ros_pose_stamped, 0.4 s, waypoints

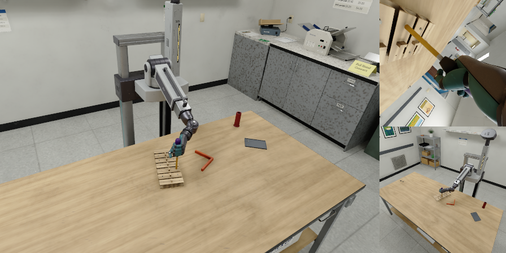R 635 -233 927, -11 -99 -10, 97 -9 -22, 0, tips 36 64 103, 19 32 74, 5 29 74, -8 26 68, -20 28 67. Base. Camera 1591 -749 1815, -69 47 -55, 53 85 6
pose: {position: {x: 0.6351, y: -0.2333, z: 0.9273}, orientation: {x: 0.496, y: 0.552, z: -0.546, w: 0.389}}
gripper: {position: 0.0000}
thumb: {thumb_x: 0.0360, thumb_y: 0.0638, thumb_z: 0.1027}
index: {index_x: 0.0191, index_y: 0.0316, index_z: 0.0735}
middle: {middle_x: 0.0054, middle_y: 0.0289, middle_z: 0.0739}
ring: {ring_x: -0.0082, ring_y: 0.0261, ring_z: 0.0684}
little: {little_x: -0.0202, little_y: 0.0276, little_z: 0.0667}
base: {forward: 0.0000, left: 0.0000, turn_left: 0.000}

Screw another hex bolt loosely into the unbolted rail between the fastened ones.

pose: {position: {x: 0.6352, y: -0.2330, z: 0.9283}, orientation: {x: 0.495, y: 0.551, z: -0.548, w: 0.389}}
thumb: {thumb_x: 0.0340, thumb_y: 0.0656, thumb_z: 0.1019}
index: {index_x: 0.0201, index_y: 0.0311, index_z: 0.0686}
middle: {middle_x: 0.0054, middle_y: 0.0287, middle_z: 0.0737}
ring: {ring_x: -0.0085, ring_y: 0.0260, ring_z: 0.0643}
little: {little_x: -0.0180, little_y: 0.0286, little_z: 0.0536}
